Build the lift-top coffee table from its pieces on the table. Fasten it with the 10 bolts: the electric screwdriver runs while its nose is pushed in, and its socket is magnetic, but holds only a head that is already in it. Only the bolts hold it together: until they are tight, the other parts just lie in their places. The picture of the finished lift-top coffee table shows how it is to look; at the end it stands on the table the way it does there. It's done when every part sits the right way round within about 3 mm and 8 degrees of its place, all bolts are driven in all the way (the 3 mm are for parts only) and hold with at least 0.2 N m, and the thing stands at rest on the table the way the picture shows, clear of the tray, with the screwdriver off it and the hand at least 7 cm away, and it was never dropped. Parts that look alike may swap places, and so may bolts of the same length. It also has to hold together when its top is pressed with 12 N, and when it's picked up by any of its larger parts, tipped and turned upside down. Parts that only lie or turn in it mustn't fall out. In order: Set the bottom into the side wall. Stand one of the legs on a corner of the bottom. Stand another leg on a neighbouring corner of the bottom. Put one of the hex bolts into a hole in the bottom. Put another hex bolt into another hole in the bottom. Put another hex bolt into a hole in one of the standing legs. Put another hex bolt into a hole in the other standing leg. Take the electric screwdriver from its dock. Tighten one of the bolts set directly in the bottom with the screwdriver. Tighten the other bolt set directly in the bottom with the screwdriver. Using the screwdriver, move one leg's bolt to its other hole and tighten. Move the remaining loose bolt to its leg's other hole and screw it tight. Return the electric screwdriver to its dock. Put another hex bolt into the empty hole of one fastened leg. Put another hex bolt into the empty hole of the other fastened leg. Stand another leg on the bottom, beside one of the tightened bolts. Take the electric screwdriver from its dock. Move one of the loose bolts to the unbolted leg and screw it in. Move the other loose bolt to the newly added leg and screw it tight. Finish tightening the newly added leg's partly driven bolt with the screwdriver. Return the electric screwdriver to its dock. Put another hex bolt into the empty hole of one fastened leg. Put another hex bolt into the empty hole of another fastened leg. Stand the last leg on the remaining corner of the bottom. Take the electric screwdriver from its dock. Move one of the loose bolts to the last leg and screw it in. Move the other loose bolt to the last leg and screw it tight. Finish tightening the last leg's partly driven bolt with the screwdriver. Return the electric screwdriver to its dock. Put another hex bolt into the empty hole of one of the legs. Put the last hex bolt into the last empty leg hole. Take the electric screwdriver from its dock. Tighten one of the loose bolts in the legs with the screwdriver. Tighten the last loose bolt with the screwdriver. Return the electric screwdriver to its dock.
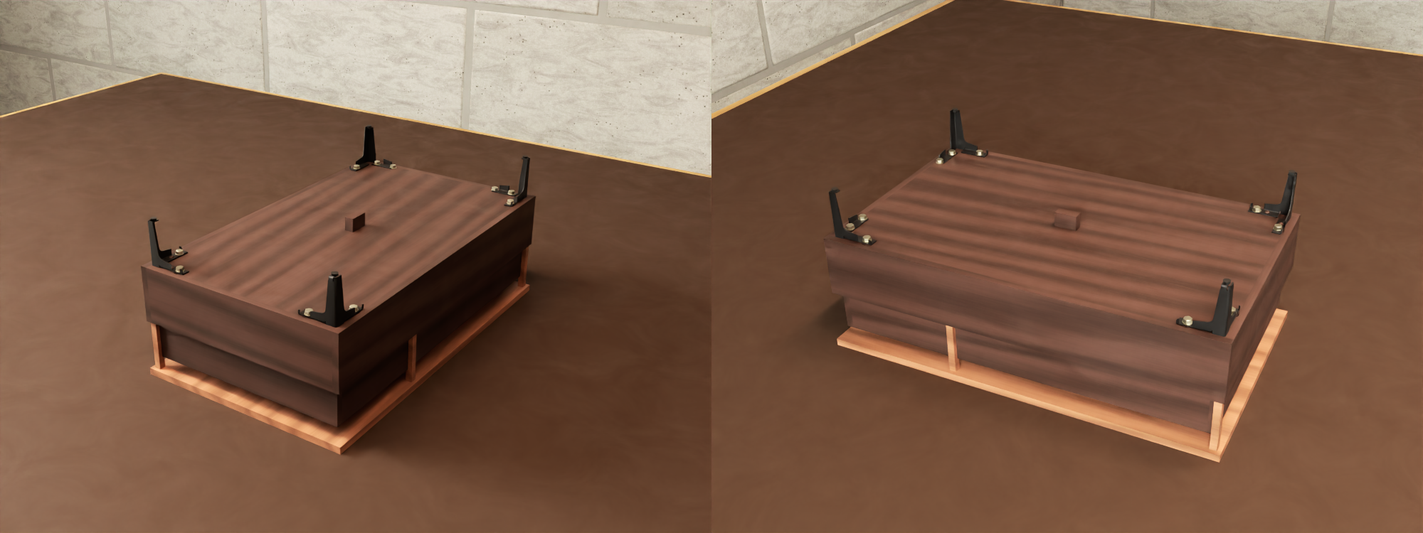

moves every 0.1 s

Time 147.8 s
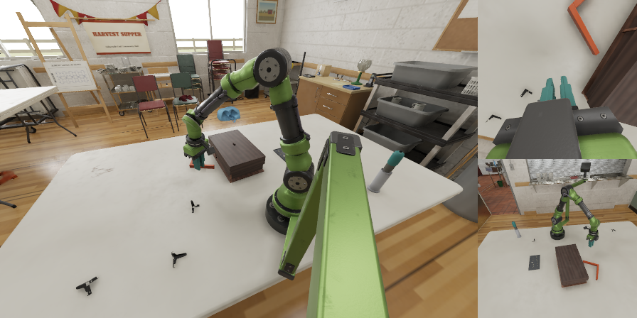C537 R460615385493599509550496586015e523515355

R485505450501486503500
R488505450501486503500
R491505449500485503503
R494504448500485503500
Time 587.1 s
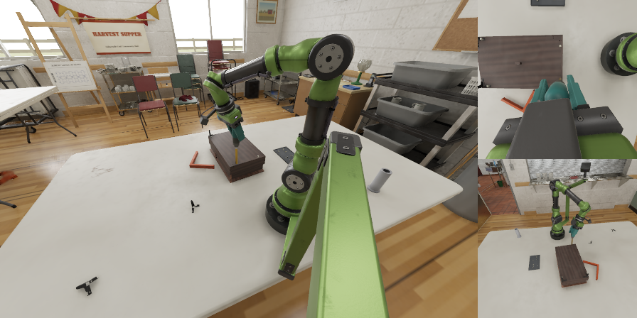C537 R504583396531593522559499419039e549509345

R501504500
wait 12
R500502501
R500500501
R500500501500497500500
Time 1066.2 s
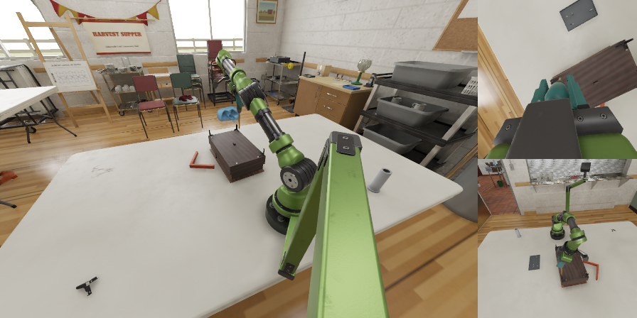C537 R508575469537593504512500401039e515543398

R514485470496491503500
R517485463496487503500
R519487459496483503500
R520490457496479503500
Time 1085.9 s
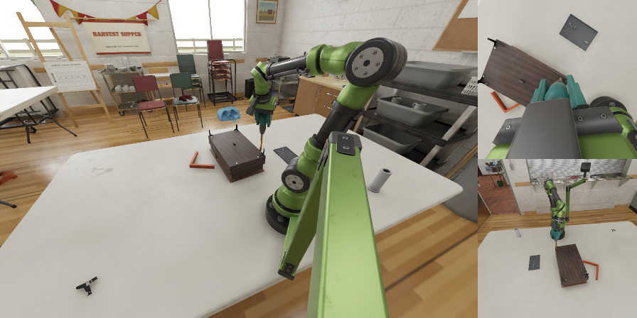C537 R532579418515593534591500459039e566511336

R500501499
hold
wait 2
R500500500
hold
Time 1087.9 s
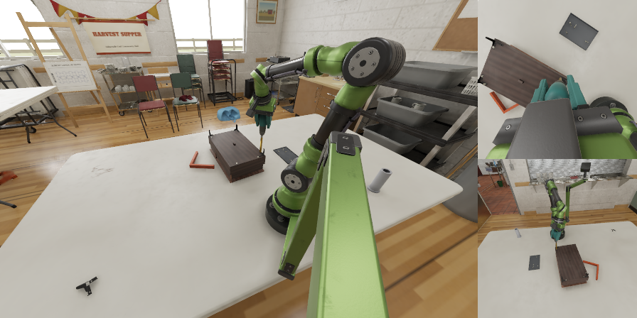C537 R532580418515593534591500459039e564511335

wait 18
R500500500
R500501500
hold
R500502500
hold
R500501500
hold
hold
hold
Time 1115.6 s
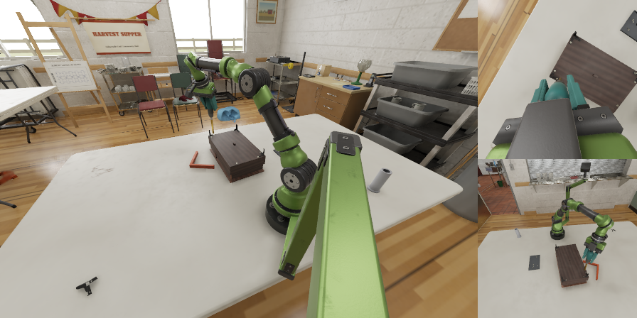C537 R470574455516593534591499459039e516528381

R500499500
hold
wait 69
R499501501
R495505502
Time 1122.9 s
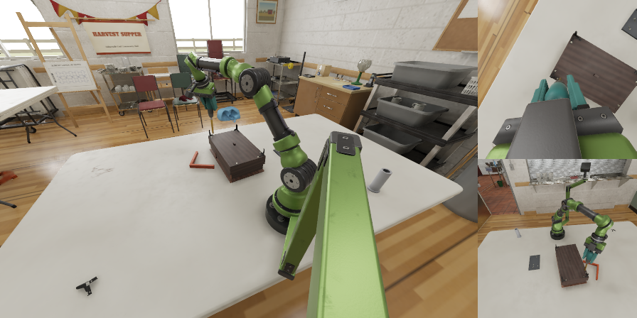C537 R470574455516593534591500459039e516528381

R492509502
R493510502
R496509501
R498504500
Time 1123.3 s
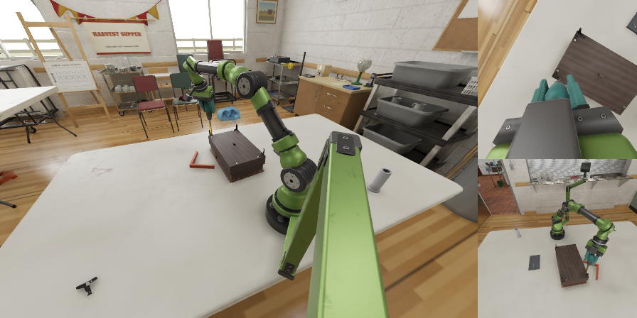C537 R467578456516593534591500459039e514530383

hold
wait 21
R500500500
hold
R501501500
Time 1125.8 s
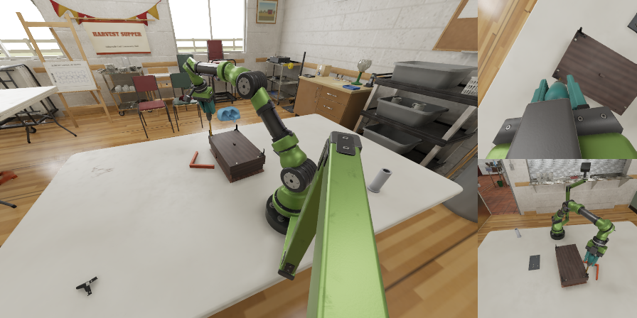C537 R467579456516593534591500459039e514530383

R501501500
R500501500
R500501500
R500502499
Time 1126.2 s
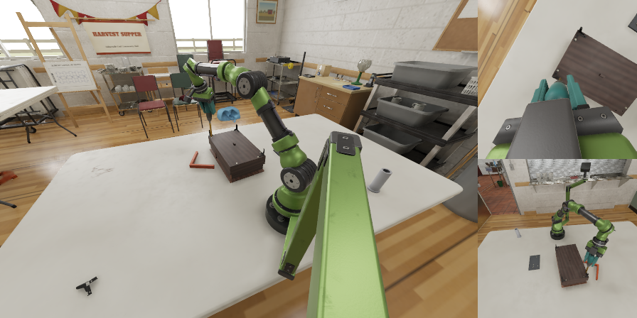C537 R467580456515593534591500459039e514530383

hold
R500502500
R500502500
hold
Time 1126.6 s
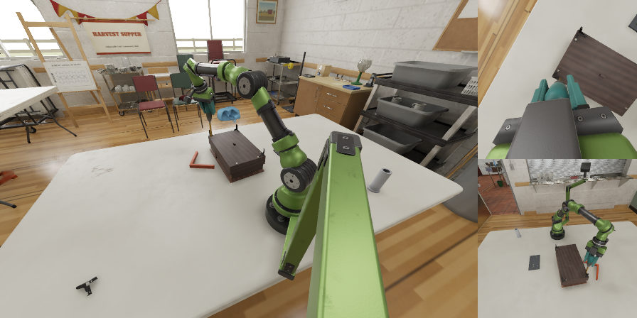C537 R467580456515593535591500459039e514530383

hold
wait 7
Re489501490
hold
hold
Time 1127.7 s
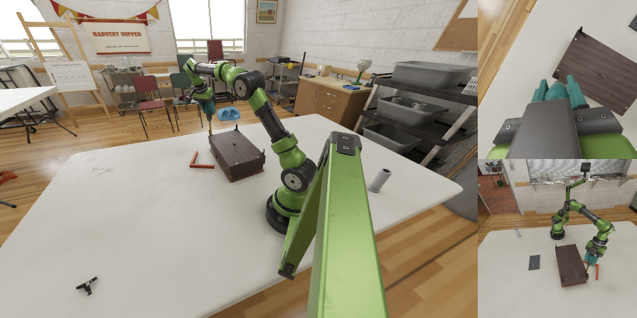C537 R467580456515593535591500459039e511530380

hold
hold
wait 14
R501502502
R501502503
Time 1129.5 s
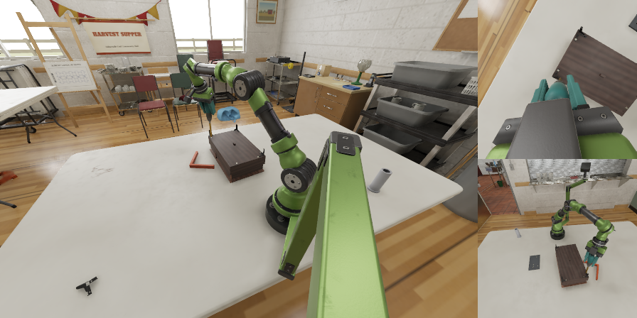C537 R467580456515593534591500459039e511530380

R501502503
R501502503
hold
R501502502
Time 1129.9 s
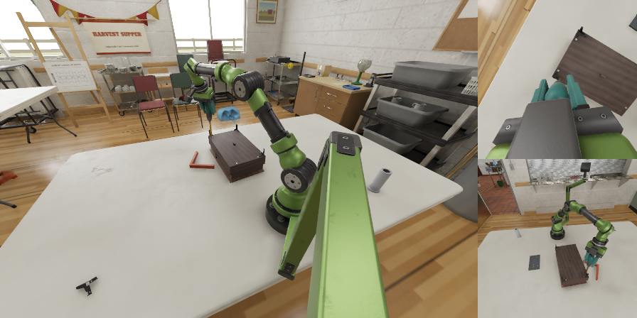C537 R467580457515593533591500459039e511531381

R500500499
R499501497
R498501495
R498501495
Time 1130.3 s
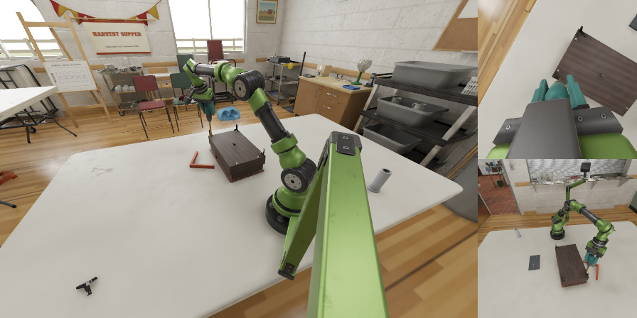C537 R467580456515592535591500459039e511530380

hold
R499502498
R500502500
R501502501
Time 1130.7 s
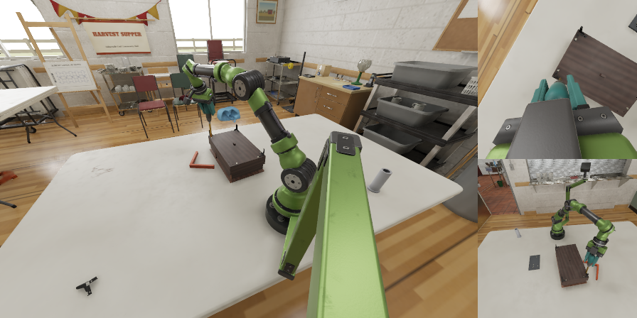C537 R467580456516592536591500459039e511530379

R501502501
R501502501
R500501501
hold
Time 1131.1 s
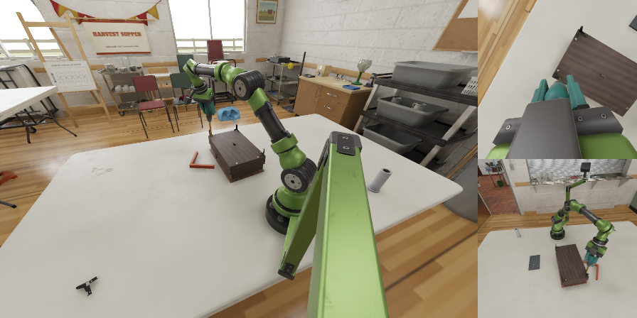C537 R467580456515593534591500459039e511530380

hold
hold
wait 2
Re492502493
hold
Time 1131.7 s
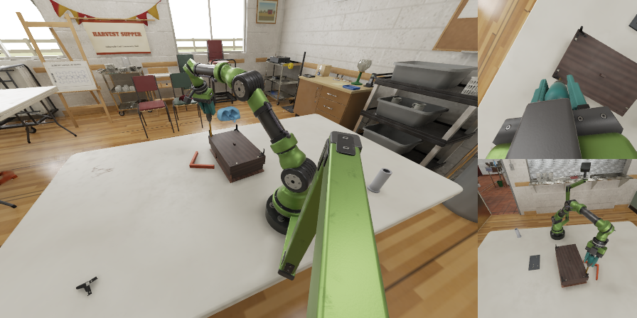C537 R467580456515593534591500459039e510530379

hold
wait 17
R501499500
R501498500
R500496500
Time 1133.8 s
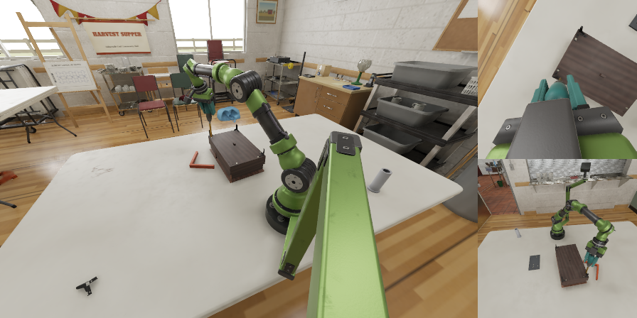C537 R467580456515593534591500459039e509530378

R500495500
R500494500
R500493500
R500492500
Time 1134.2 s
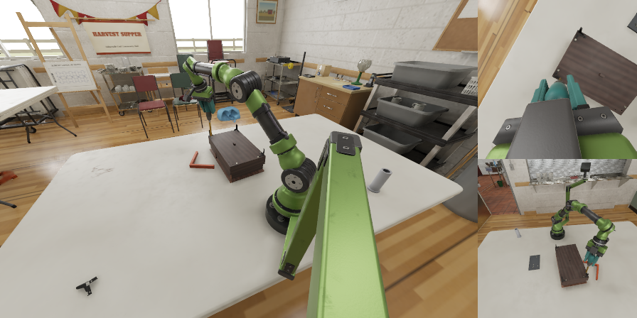C537 R467578456515593534591500459039e509531378

R501493500
hold
hold
hold
hold
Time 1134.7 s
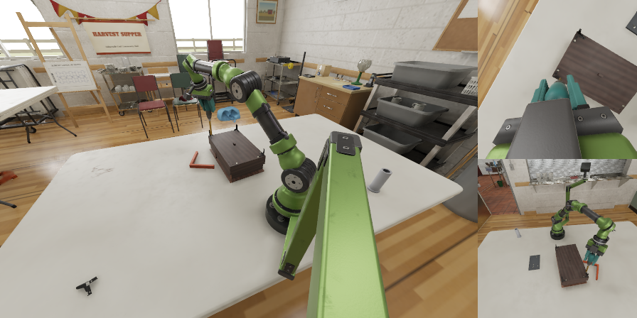C537 R467576456516593534591500459039e509531378

hold
hold
hold
hold
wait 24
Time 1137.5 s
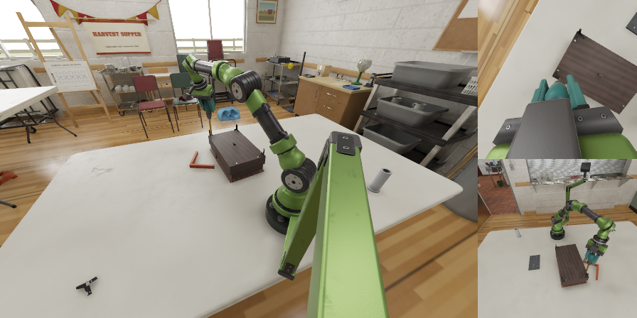C537 R467576456516593534591500459039e509531378

hold
hold
hold
hold
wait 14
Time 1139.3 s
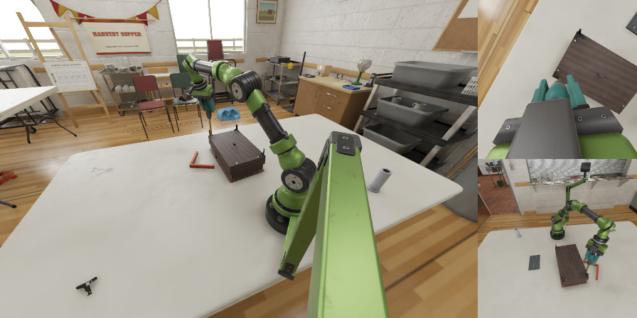C537 R467576456516593534591500459039e509531378

hold
hold
hold
hold
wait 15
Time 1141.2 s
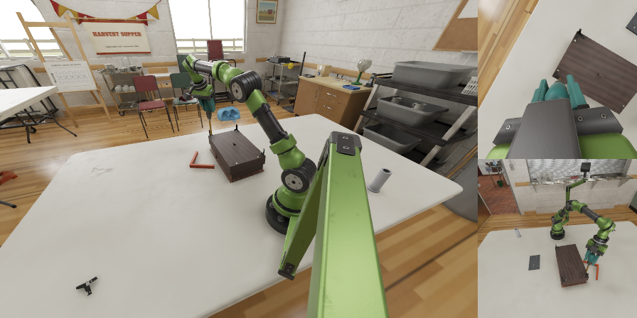C537 R467576456516593534591500459039e509531378

R500496500
R499486500
R503478500
R515477498500501500500
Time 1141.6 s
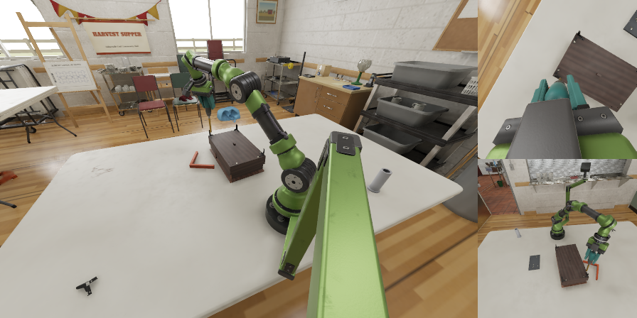C537 R467571456516593534591500459039e509531379

R528479495499502500500
R539481490499503501500
R546483484499503501500
R547488479
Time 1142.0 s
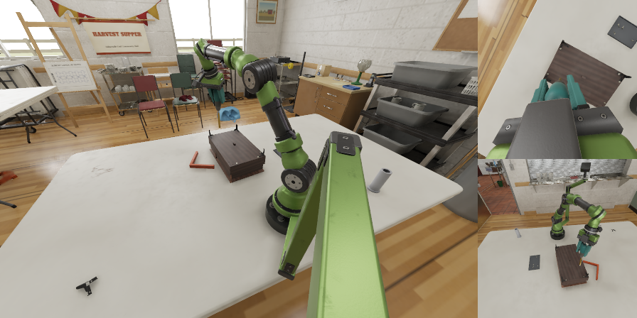C537 R480564453516593533590501456039e520521371

R546493475499501500500
R544497472
R543500470
R542504468
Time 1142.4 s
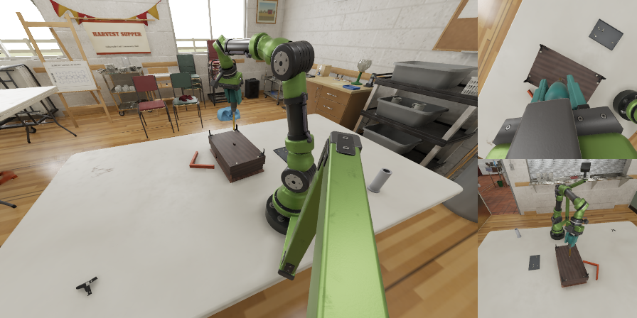C537 R502562440516593533589501455039e537511357

R541508466499499500500
R538512464
R535514464500499499500
R531516466501498499500
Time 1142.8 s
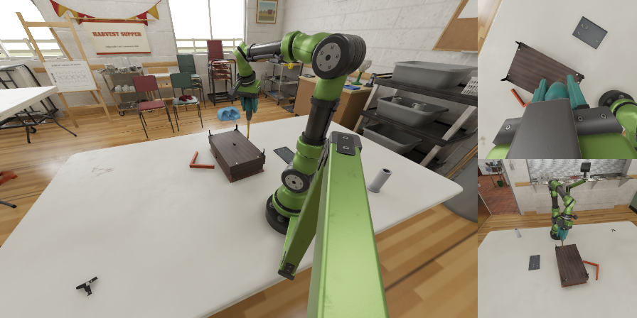C537 R519567425515593533590501456039e555509343

R528516470500498499500
R522513475500499499500
R516509481500499499500
R509504489
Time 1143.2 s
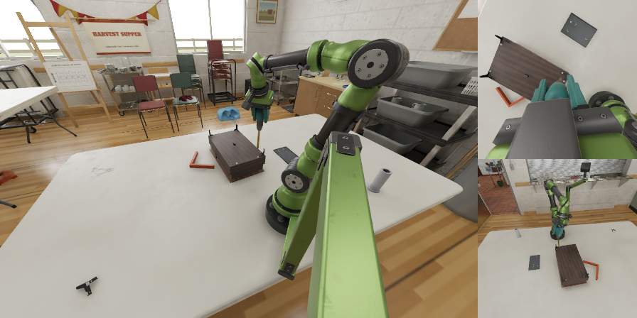C537 R529573414515593534591500459039e567511334

R502501496
hold
hold
hold
hold
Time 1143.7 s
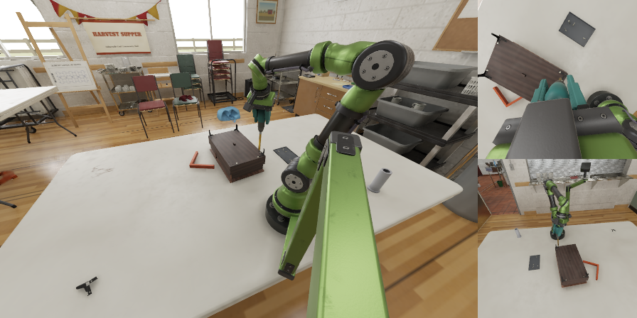C537 R529573413516593534591500459039e568512333

hold
hold
hold
hold
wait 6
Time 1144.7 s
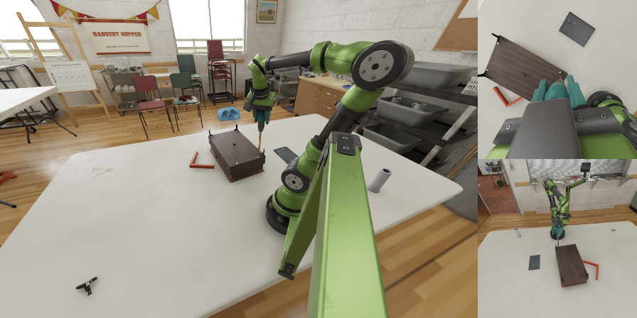C537 R529573413516593534591500459039e568512333

hold
hold
hold
hold
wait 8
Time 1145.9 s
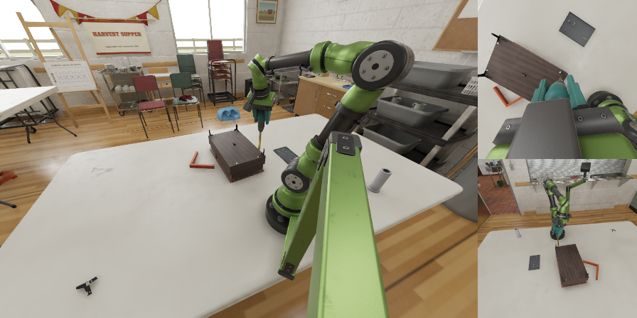C537 R529573413516593534591500459039e568512333

hold
hold
hold
hold
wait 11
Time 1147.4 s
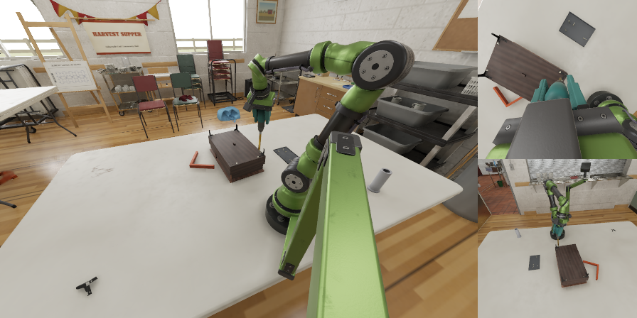C537 R529573413516593534591500459039e568512333

hold
hold
hold
hold
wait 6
